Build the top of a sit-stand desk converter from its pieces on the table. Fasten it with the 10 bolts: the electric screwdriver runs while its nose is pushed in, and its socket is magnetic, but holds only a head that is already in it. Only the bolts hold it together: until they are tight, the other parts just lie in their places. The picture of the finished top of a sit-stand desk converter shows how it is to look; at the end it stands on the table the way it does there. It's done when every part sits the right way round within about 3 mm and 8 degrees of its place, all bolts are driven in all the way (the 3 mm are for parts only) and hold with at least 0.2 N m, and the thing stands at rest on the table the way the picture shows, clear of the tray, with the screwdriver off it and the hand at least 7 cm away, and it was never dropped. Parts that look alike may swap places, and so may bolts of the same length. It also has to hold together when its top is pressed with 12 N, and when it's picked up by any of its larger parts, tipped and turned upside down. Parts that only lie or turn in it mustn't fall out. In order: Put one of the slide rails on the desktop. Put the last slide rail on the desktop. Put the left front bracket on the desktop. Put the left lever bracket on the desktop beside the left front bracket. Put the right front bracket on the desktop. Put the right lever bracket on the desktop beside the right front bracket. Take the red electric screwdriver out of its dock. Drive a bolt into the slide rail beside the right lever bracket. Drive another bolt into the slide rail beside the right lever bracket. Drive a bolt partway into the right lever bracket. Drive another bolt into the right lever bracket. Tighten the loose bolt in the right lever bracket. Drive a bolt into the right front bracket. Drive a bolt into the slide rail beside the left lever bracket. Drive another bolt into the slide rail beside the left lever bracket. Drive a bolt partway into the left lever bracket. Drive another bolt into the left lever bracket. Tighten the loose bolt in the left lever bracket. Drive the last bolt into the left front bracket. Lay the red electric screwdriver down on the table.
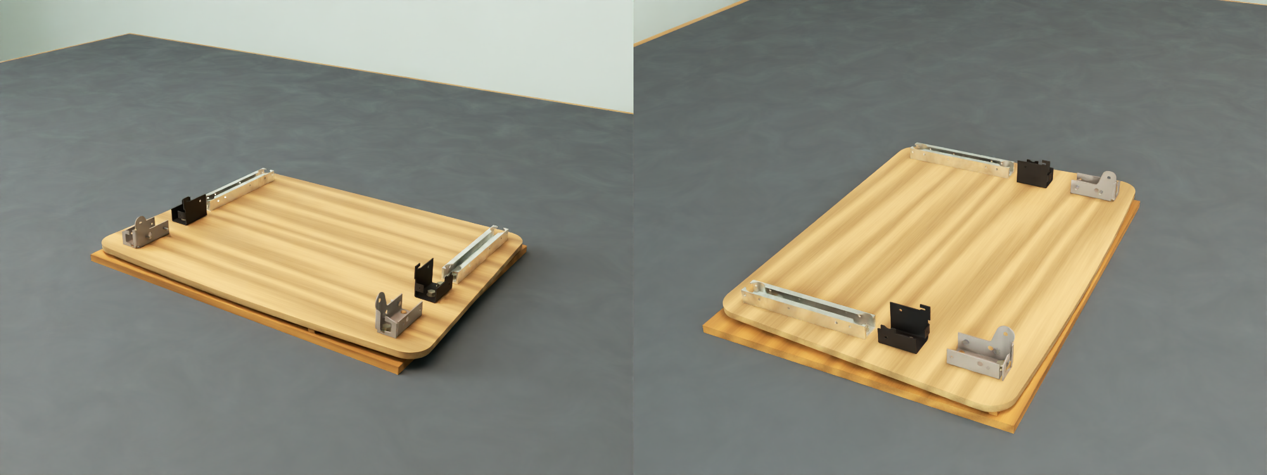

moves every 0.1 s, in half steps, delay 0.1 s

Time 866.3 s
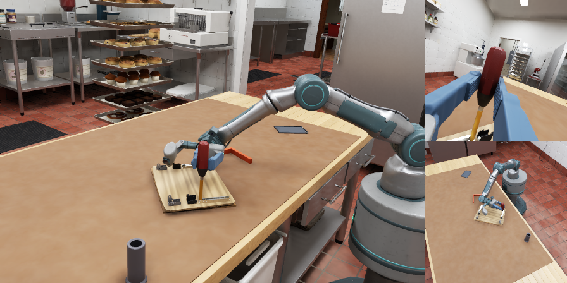C521 R494615502483489402401500517030e585570560

R504508500
R504508500
hold
hold
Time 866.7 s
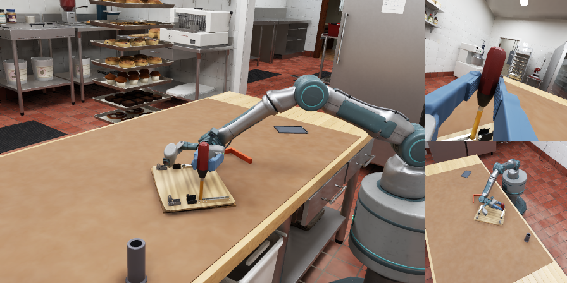C521 R494617502483489402401500517030e585571560

hold
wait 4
R504504500
hold
R504504500
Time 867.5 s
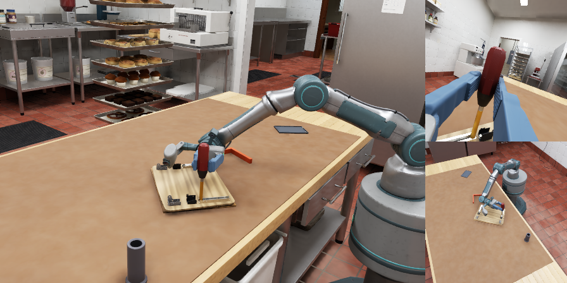C521 R494617502483489402401500517030e585571560

R503504499
hold
hold
hold
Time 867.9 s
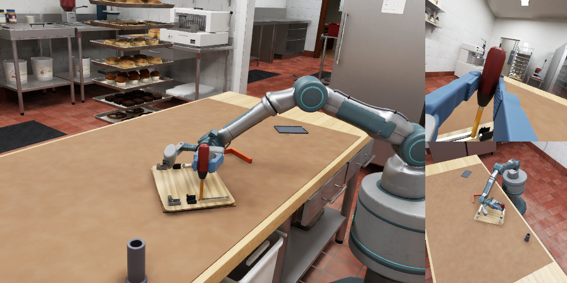C521 R494617502485489402401500516030e584572560

hold
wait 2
R504504500
hold
hold
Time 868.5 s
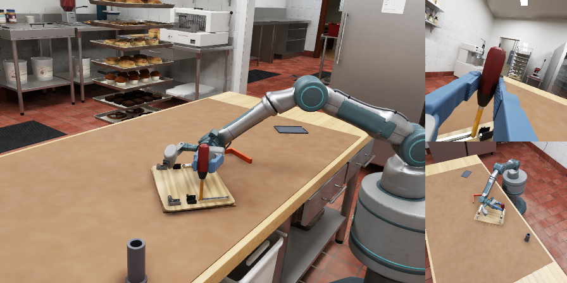C521 R494617502483489402401500517030e584571560

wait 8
R503500499
R502496501
R497494498502500497500
R488496493507500488500
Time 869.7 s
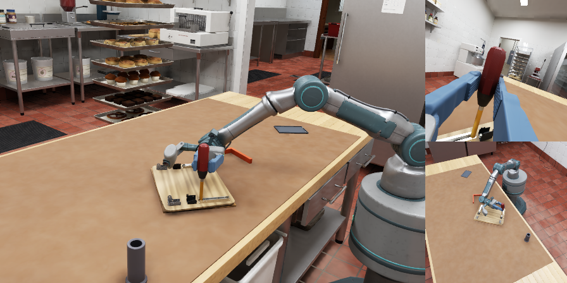C521 R494617502483489402401501517030e585571560

R488496489511500488500
R505494487512500502500
R519490490509502517500
R526488498501500523500
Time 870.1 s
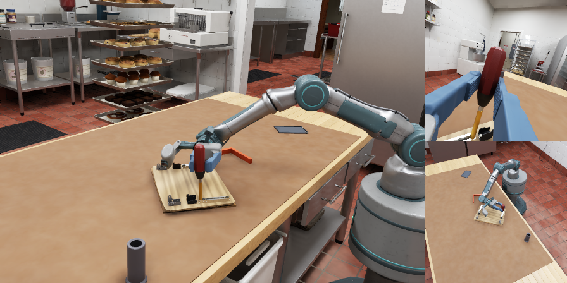C521 R493617500484497401401505516030e585569559

R524486511489498519500
R516490520480498512500
R505492524477498501500
R493492521480498491500
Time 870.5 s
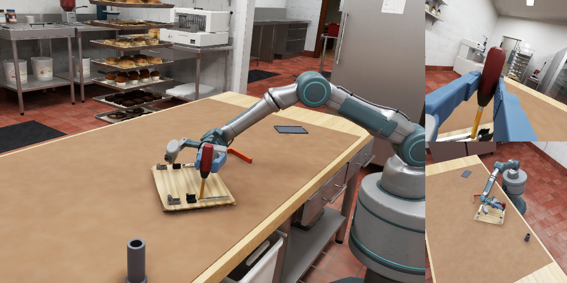C521 R497616501484489402402492517030e586568560

R487494511490500485500
R490496492506502490500
R496496482516500495500
R502496488
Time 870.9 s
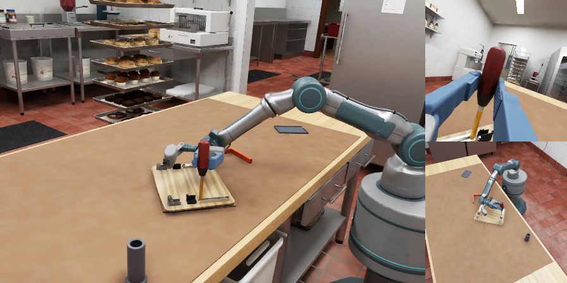C521 R494615503483484403401501517030e584572561

hold
R502498501500502500500
hold
hold
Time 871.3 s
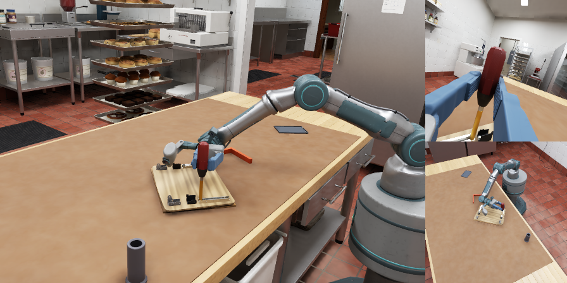C521 R494616502483489402401500517030e585570560

hold
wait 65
R504492500
R504486500
R505476503
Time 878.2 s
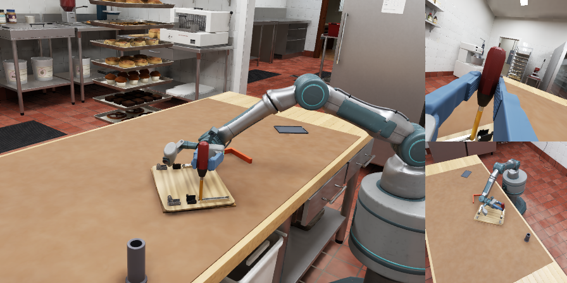C521 R494615502483489402401500517030e585570560

R508458511
R516444525500502500500
R529450551499510502500
R542464576497518501500
